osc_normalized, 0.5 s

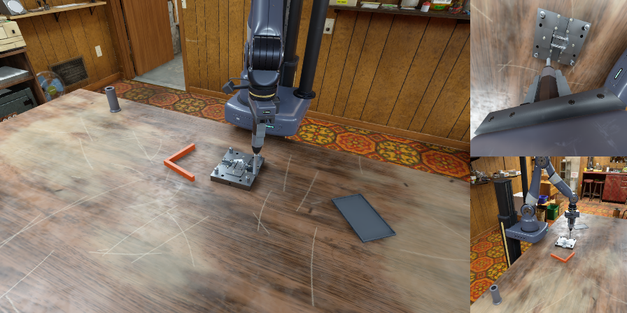R 384 116 918, 0 -1 -100, -84 -54 1, 29. Base. Camera 984 309 1318, -73 -32 -60, -41 91 2

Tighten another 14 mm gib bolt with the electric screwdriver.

[-0.004, -0.003, -0.006, 0.000, 0.000, 0.000, 1.00, 0.000, 0.000, 0.000]
